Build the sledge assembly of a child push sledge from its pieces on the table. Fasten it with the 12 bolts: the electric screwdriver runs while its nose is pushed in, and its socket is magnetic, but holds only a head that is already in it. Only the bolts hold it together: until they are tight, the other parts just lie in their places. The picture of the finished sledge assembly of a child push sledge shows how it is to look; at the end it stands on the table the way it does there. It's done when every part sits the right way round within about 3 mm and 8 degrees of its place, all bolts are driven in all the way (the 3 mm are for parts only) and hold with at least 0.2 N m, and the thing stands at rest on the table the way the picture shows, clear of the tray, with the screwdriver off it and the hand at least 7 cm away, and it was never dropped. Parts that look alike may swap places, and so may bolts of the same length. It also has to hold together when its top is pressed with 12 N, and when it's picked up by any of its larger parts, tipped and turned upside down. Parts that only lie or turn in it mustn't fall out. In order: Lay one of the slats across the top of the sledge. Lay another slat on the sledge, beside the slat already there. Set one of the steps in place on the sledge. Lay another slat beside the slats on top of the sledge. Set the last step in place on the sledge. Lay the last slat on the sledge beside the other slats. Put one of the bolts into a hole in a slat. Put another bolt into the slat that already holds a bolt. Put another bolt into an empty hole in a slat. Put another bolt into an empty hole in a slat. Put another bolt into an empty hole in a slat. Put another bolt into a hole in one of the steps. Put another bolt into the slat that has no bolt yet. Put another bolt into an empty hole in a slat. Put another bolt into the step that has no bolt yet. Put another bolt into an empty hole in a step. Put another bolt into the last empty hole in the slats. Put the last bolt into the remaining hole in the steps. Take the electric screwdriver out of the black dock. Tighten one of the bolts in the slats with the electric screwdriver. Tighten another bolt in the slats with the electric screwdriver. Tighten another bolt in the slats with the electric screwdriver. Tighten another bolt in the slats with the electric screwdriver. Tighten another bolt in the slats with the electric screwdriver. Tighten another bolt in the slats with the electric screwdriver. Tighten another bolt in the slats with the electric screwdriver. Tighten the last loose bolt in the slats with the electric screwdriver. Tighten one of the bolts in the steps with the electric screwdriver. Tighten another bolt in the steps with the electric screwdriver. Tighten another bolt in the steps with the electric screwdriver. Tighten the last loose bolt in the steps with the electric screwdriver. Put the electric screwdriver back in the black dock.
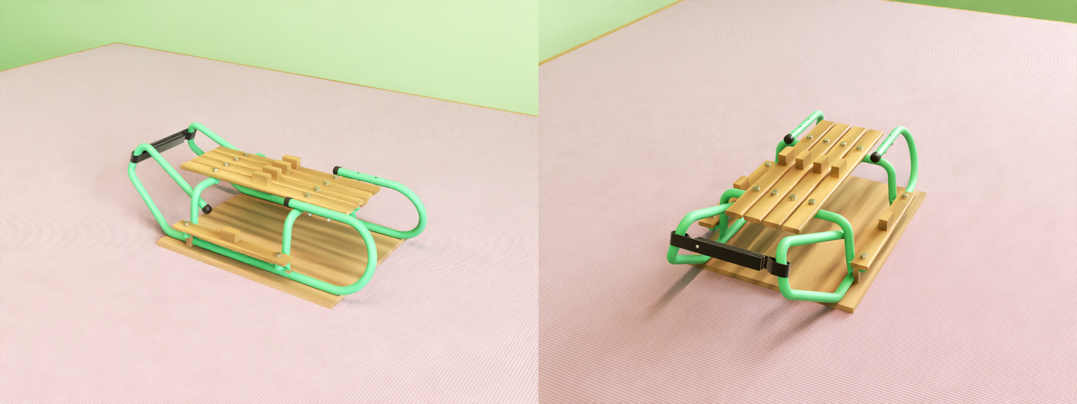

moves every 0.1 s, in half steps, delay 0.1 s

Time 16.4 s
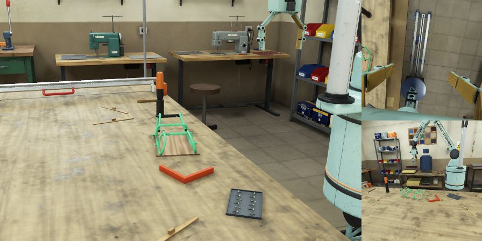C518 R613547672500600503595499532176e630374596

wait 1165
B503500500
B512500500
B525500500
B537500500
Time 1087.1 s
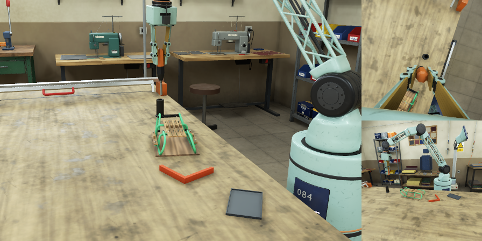C518 R477562684497599510590499545033e560434606

R508512395480518493500
R507512396481518494500
R507514399481518494500
R509514398478518494500
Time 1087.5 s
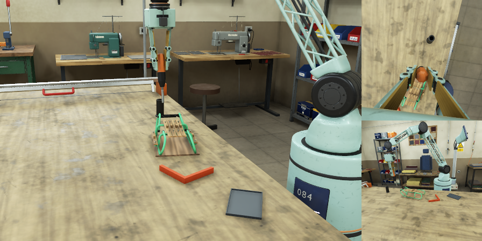C518 R479566662502600498595499532033e560431599

R507512402480518495500
R507514412481516497500
R507516426484512497500
R507516444486510498500
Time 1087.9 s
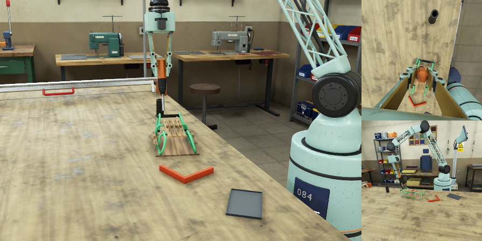C518 R481569641504599487598499520033e560429595

R504514463490508499500
R502514483493504499500
R501510496
hold
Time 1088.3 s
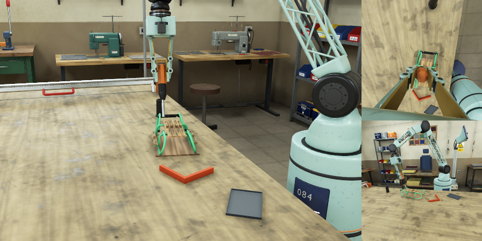C518 R481572634504598481599499515033e560429595

hold
hold
hold
hold
hold
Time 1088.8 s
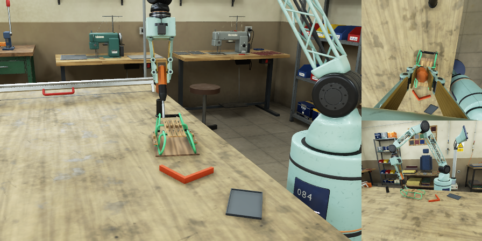C518 R482573635504598481599499515033e560430595

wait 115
R503498503
R507500507
R512502511500500500500
R510502509
R506498505503498500500
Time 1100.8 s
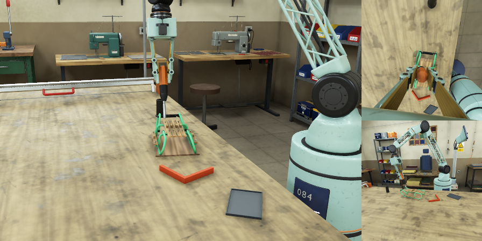C518 R483574636504598481599499515033e560429596

R501498501
R500498500501500499500
R500498500
hold
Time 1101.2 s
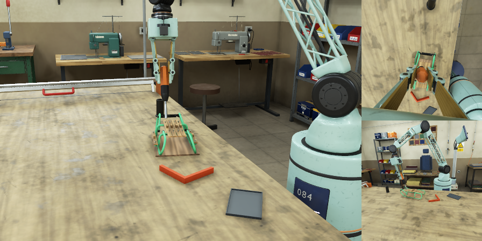C518 R484574637505598482599498516033e560429596

hold
hold
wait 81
R497496497
R493496493
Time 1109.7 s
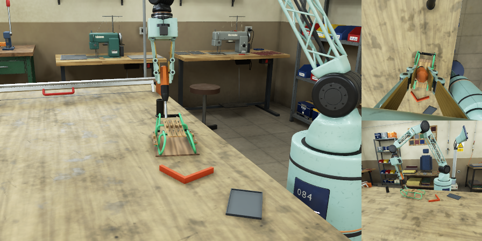C518 R484574636504598482599498516033e560429596

R493500493
R496504496
R497504497
R499502499
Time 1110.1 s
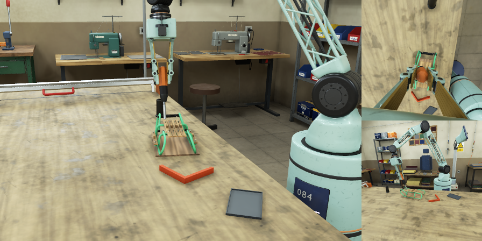C518 R482574635505598482599498516033e559430595

R501500499
R501500499
R501498499
R503498497
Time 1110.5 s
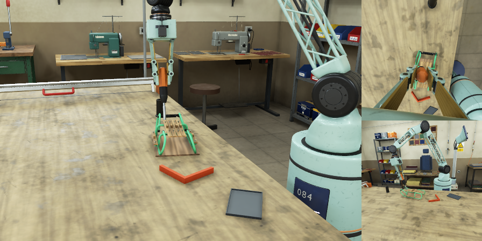C518 R482575635505598482599498516033e559430595

R503498497
R501498496
R502496491503500500500
R504492487507500501500
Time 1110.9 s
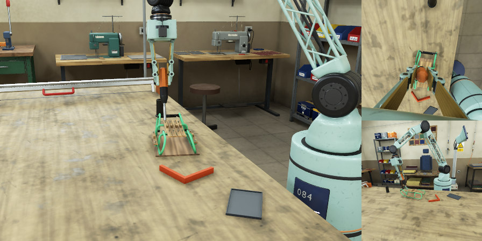C518 R483575634505598483599498516033e560429594

R503490481511500502500
R504490477514500502500
R506488476517500502500
R504488474517500502500
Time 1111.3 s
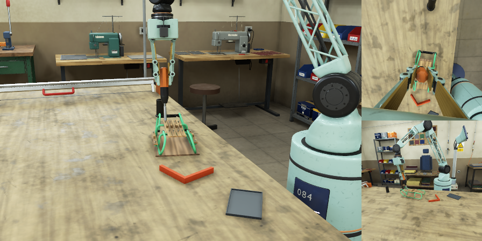C518 R484574630503600492599498515033e563426589

R503490473514500502500
R501492474514500502500
R503492476514500502500
R504494474516500501500
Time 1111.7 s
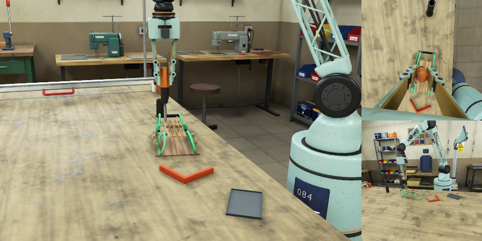C518 R485573624501600505599498515033e568421579

R504494474516500501500
R503496476514500502500
R502496483510500501500
R499496489507500501500
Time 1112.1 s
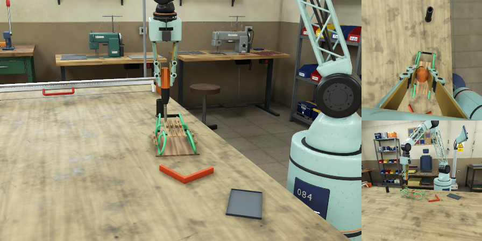C518 R485572619499598518599498515033e572417570

hold
R500496500
hold
R499500501
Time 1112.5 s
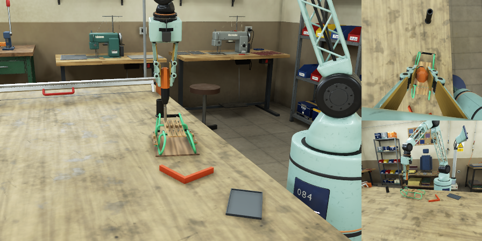C518 R485572619499598520599498515033e572417569

hold
hold
R501498499
R501498499
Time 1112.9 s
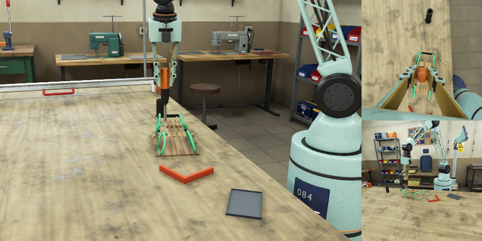C518 R485573619499598519599498515033e572417569

hold
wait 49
R500498497
hold
R501498496
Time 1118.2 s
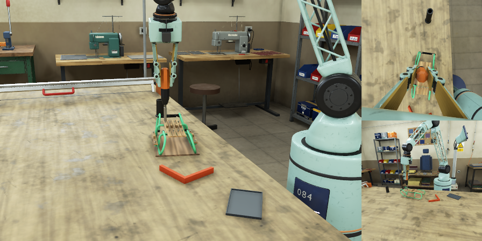C518 R485573618499598519599498515033e572417569

hold
hold
R501496501
R500496503
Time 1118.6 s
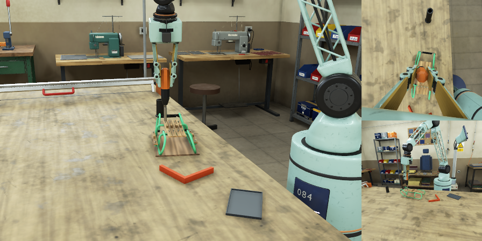C518 R485573618499598520599498515033e572417569

R499498504
hold
R499498499
hold
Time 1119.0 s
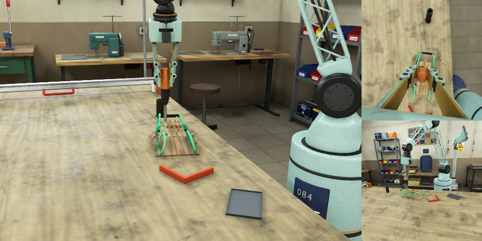C518 R485573619499598519599498515033e572417569

hold
hold
R501498499
hold
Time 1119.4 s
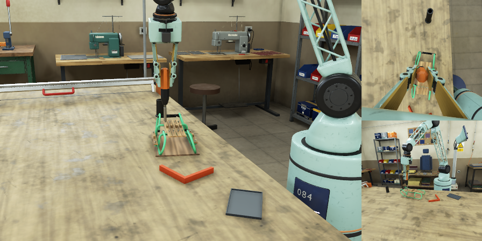C518 R485573618499598519599498515033e572417569

hold
hold
hold
hold
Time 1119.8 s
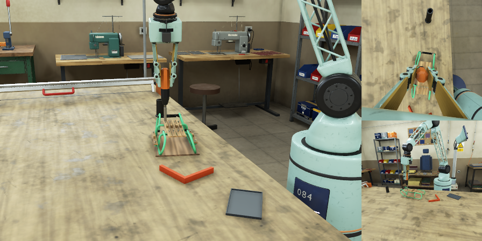C518 R485573618499598519599498515033e572417569

hold
hold
hold
hold
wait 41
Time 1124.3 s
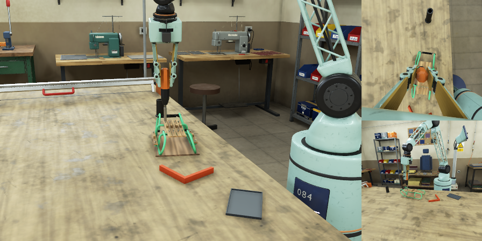C518 R485573618499598519599498515033e572417569

R501498499
R500500497
R501500496
hold
R503500500
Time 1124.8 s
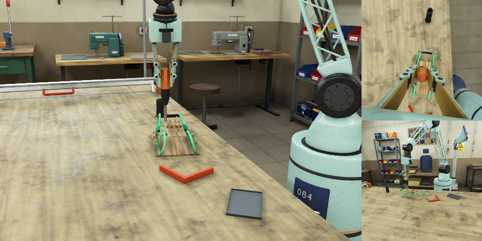C518 R485573618499598520599498515033e572417569

R503500503
R500500503
R497500503
hold
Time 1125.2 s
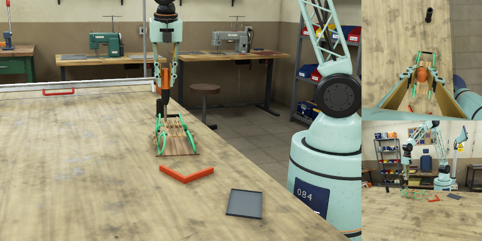C518 R485573618499598519599498515033e572417569

R497500500
R499500499
R500500497
hold
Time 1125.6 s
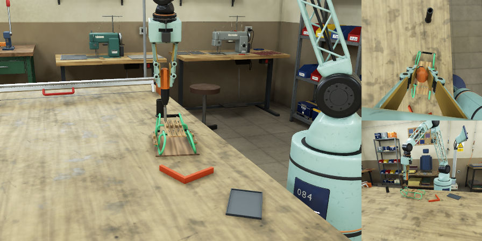C518 R485573618500598520599497515033e571417569

hold
R501500501
hold
hold
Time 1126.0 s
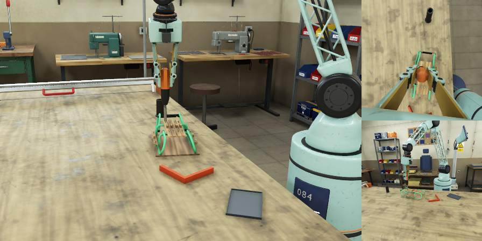C518 R485573618499598519599498515033e572417569

hold
hold
hold
hold
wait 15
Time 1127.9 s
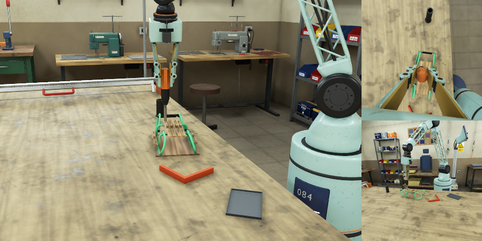C518 R485573618499598519599498515033e572417569

hold
hold
hold
hold
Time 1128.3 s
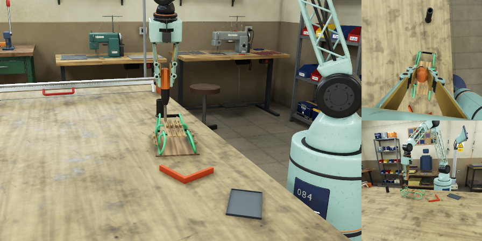C518 R485573618499598519599498515033e572417569

hold
hold
hold
hold
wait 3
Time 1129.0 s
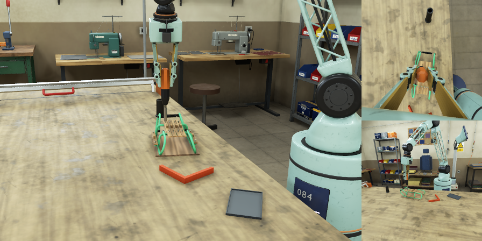C518 R485573618499598519599498515033e572417569

hold
hold
hold
hold
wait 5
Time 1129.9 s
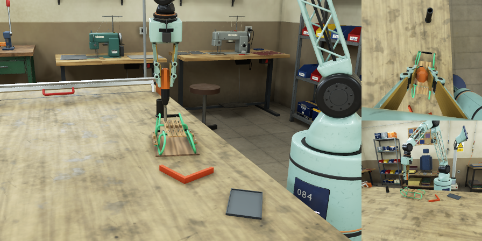C518 R485573618499598519599498515033e572417569

hold
hold
hold
hold
hold
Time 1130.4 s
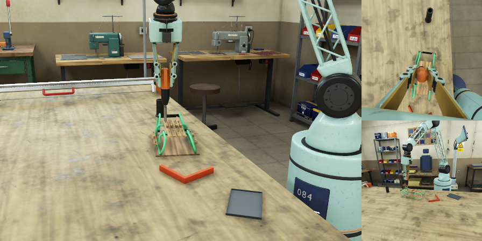C518 R485573618499598519599498515033e572417569

hold
hold
hold
hold
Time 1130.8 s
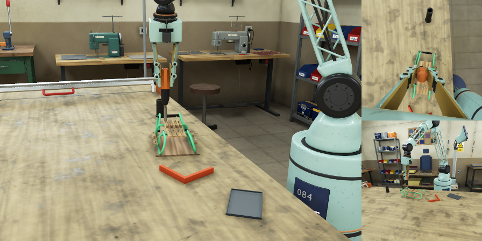C518 R485573618499598519599498515033e572417569

hold
R500500497
hold
R501498499
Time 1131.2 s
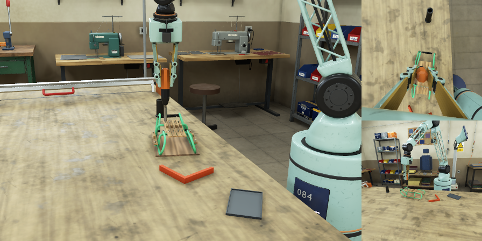C518 R485573618499598519599498515033e572417569

R501496499
R500494500
R499490504499500499500
R499486513493500499500
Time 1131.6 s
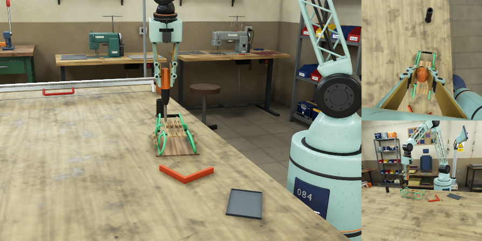C518 R486572618499598519599498515033e572417569

R499488526486500498500
R498494538479500497500
R494502546476500497500
R494506548474500499500
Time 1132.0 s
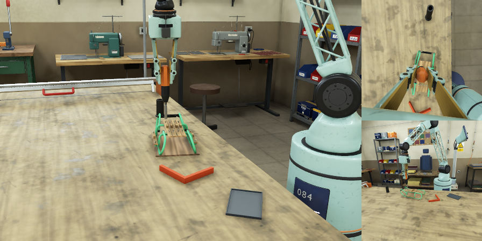C518 R485570623502600507599497515033e569420578

R495508544477500498500
R497508540480500498500
R496506531484500499500
R499506526487500499500
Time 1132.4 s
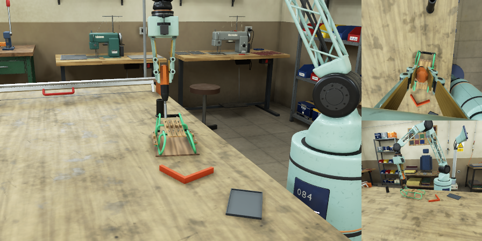C518 R484572633504599489599498516033e563426591

R498504517490500499500
R498502511
R499500507499500499500
hold
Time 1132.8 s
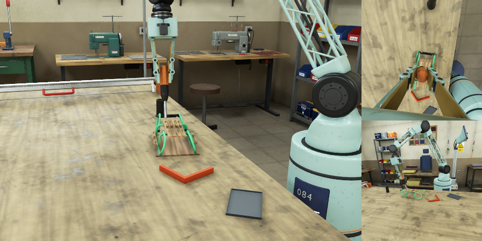C518 R483573636504598482599499516033e561429595

hold
hold
hold
hold
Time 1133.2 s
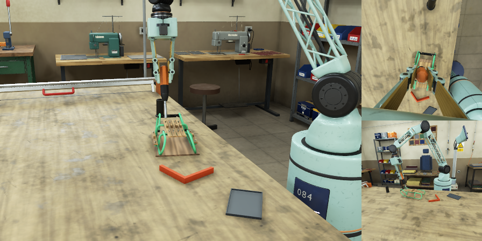C518 R483573636505598483599498516033e560429595

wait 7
R500496500497500500500
hold
hold
hold
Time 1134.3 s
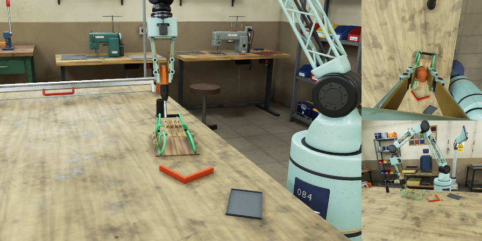C518 R483573636504598481599499516033e560429596

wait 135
R501500499
R501504493
R498508487
R498506487
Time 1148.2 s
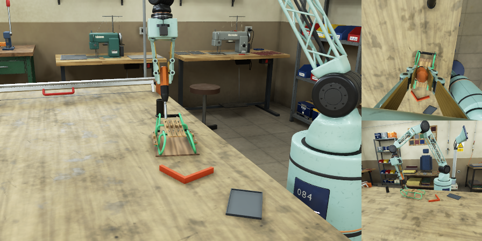C518 R483575635504598481599499516033e560429595

R500504492
R500504497
R500504500
R500502500500500500500
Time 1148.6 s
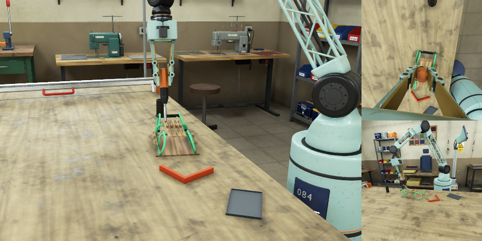C518 R483576634504598482599498516033e560429595

R501498499
R500498497
R500498497
R500500497
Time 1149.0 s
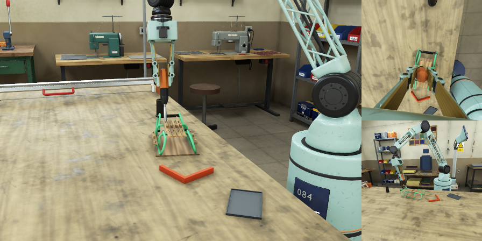C518 R483576633504598482599499516033e560429595

R503500497
R502498491504500501500
R505496486507500501500
R503494479513500501500
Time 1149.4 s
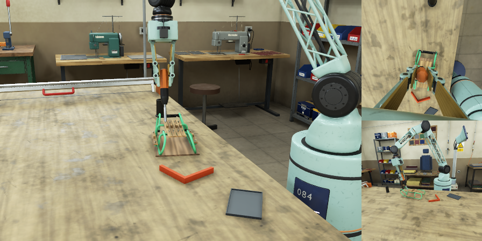C518 R484576632503599485599499516033e562427592

R504494477514500499500
R504494474516500501500
R504496474516498501500
R504496474516498501500
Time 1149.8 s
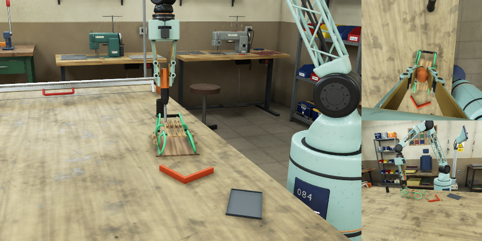C518 R485574626501600498599499516033e566422583

R504498474514500499500
R504500474514500499500
R504498474516500501500
R504500477516500501500
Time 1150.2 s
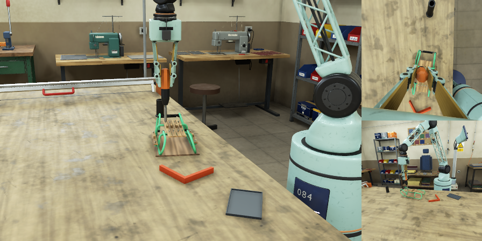C518 R485574621500599511599499515033e570419574

R503502479513500501500
R502502483508500500500
R501502490505500497500
R499502499503500497500
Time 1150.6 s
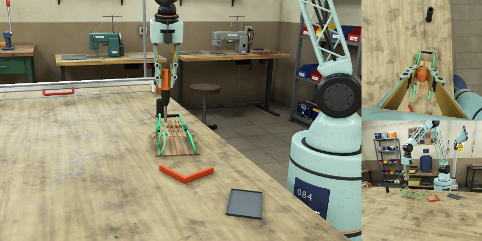C518 R486574617498598520599499516033e572417569

R500502503
R500504506
hold
hold
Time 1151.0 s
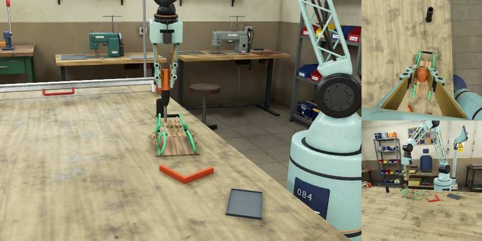C518 R486574618499598519599498515033e572417569

R501504501
hold
hold
hold
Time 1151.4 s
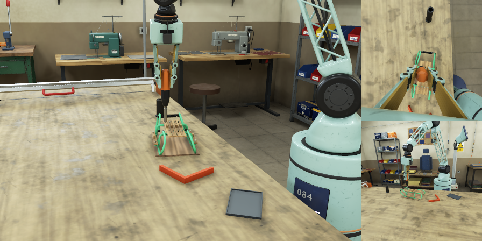C518 R486574618499598519599498515033e572417569

hold
hold
hold
hold
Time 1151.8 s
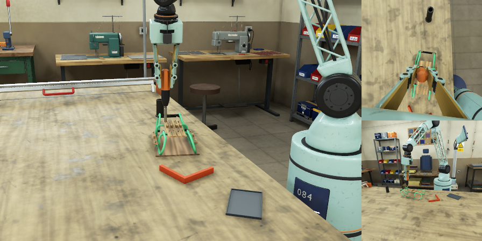C518 R486574618499598519599498515033e572417569

hold
hold
hold
hold
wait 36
